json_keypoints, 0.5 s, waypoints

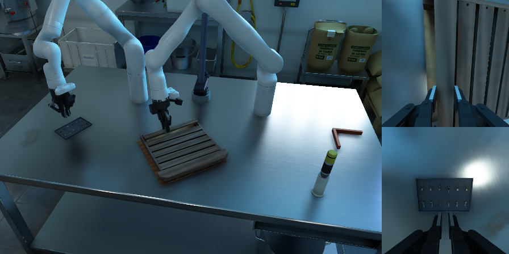R 362 -583 86, 0 0 -100, 88 -47 0, 11. L 354 -103 63, 14 15 -98, 78 59 20, 30. Camera 1415 218 914, -78 -15 -61, -19 98 0
{"right": {"points": [361.6, -583.0, 205.8, 347.7, -575.8, 85.8, 375.4, -590.6, 85.8]}, "left": {"points": [336.7, -121.2, 180.6, 373.4, -88.4, 68.3, 334.3, -118.3, 58.1]}}

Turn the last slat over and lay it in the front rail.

{"right": {"points": [361.7, -583.6, 205.8, 347.6, -575.8, 85.9, 375.3, -590.7, 85.8]}, "left": {"points": [337.7, -122.6, 177.8, 371.1, -93.0, 64.6, 339.3, -117.1, 56.3]}}
